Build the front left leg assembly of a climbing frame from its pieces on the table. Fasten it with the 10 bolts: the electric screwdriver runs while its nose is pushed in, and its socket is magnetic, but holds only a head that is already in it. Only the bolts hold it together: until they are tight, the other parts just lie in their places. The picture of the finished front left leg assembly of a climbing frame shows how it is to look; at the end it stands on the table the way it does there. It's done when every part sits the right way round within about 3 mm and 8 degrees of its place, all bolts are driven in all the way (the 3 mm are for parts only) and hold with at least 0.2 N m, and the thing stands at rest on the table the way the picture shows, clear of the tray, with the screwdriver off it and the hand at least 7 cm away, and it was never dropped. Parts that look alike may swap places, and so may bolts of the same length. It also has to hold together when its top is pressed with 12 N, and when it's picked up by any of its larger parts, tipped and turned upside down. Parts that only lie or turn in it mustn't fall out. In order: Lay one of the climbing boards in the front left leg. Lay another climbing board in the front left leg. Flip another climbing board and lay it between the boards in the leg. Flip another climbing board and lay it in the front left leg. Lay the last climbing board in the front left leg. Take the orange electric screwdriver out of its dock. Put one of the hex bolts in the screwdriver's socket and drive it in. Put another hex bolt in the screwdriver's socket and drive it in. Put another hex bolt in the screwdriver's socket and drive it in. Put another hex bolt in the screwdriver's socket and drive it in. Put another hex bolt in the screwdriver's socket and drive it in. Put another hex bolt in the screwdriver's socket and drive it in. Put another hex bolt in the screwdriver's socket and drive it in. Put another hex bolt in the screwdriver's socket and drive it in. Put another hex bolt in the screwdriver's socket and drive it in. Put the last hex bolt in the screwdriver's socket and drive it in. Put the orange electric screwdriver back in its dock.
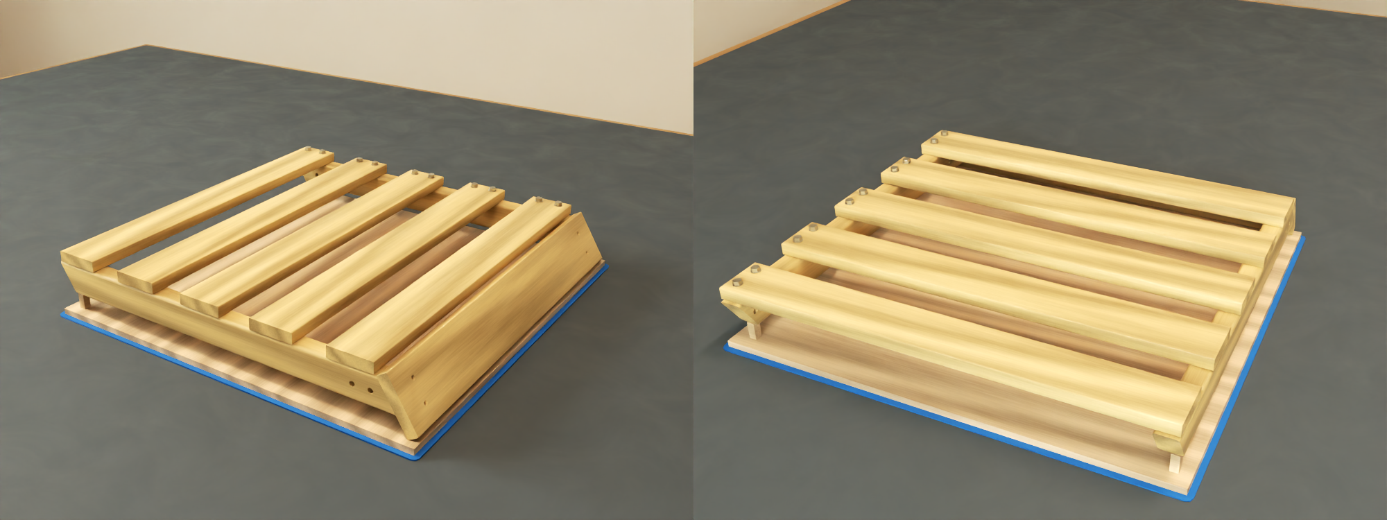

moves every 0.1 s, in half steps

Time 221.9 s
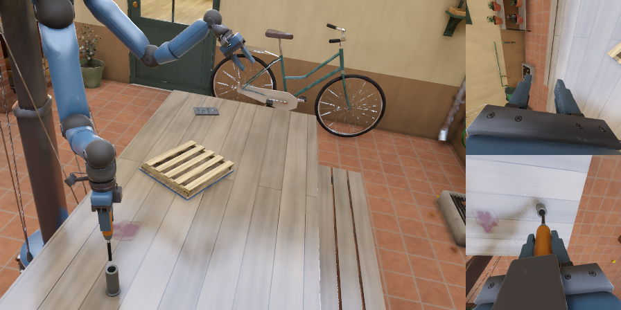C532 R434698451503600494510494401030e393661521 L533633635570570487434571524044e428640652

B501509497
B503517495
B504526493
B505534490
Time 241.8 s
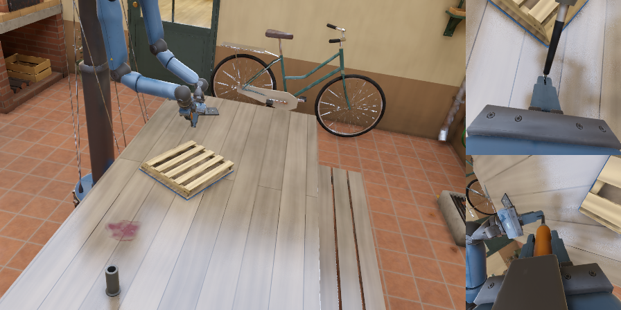C532 R472722683510576564488565425030e390670672 L475753708490582443401500517002e416668772

R500500502
hold
R498500500
hold
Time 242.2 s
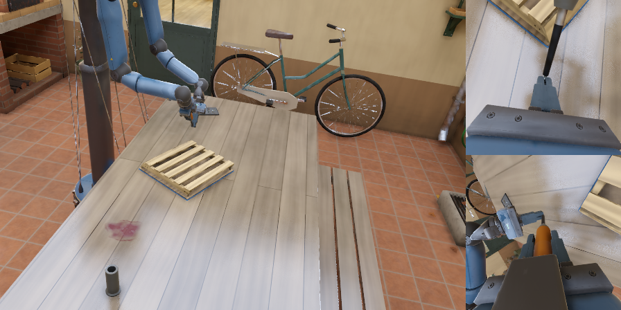C532 R472723683511576564488565425030e390670672 L475753708490582443401500517002e416668772

R500500498
R501500498
R502498501
hold
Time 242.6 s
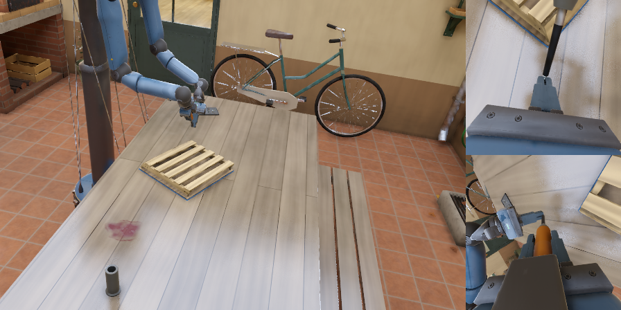C532 R472723683510576564488565425030e390670671 L475753708490582443401500517002e416668772

R499496502 L498498500
R497498503
R496500499
R498502499
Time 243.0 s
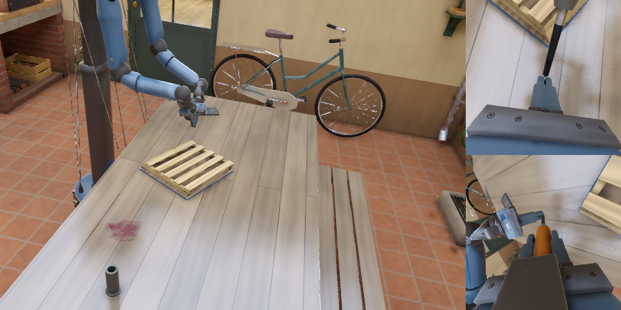C532 R472723683511576564488565425030e389670672 L475753708490582443401500517002e416668772

R500500500
R502498501
hold
hold
hold
